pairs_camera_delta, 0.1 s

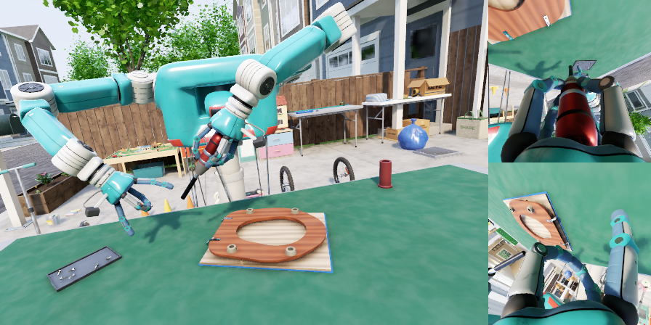R -244 121 669, 72 62 32, -30 -14 94, 0, tips 0 -5 110, 78 0 121, 0 6 110, -75 0 122. L -86 -8 612, -52 81 25, 23 42 -88, 28, tips 0 24 122, 18 0 122, 0 -18 123, -24 0 122. Base. Camera 382, -12 -96 -25

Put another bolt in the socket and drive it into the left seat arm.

R: position x=+18 y=+3 z=+2 rotation rx=+4.7 ry=+4.6 rz=-1.8 thumb thumb_x=+0 thumb_y=+4 thumb_z=-3 index index_x=+0 index_y=+0 index_z=+0 middle middle_x=+0 middle_y=-7 middle_z=-6 ring ring_x=+0 ring_y=+0 ring_z=+0 | L: position x=-5 y=-5 z=+2 rotation rx=+8.9 ry=-14.3 rz=+0.7 grip=-14 thumb thumb_x=+1 thumb_y=-30 thumb_z=-19 index index_x=-37 index_y=+1 index_z=-29 middle middle_x=+3 middle_y=+37 middle_z=-28 ring ring_x=+41 ring_y=+1 ring_z=-33 | base forward=+0 left=+0 turn_left=+0.0
